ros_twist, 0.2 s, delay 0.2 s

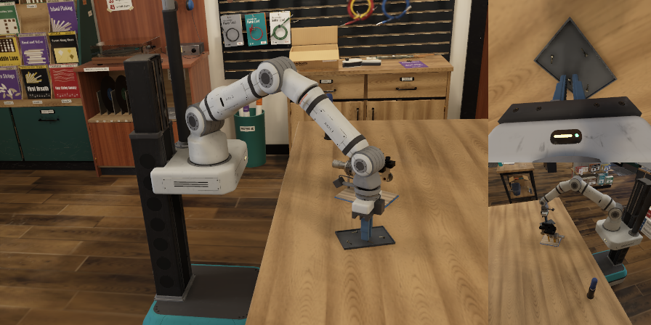R 608 -384 27, 1 0 -100, 39 92 0, 11. Base. Camera 529 -1617 758, -19 91 -38, 98 18 -7

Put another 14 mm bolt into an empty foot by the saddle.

twist: {linear: {x: 0.001, y: 0.000, z: -0.016}, angular: {x: 0.00, y: 0.00, z: 0.00}}
gripper: {position: 0.011}
cmd_vel: {linear: {x: 0.000, y: 0.000}, angular: {z: 0.00}}
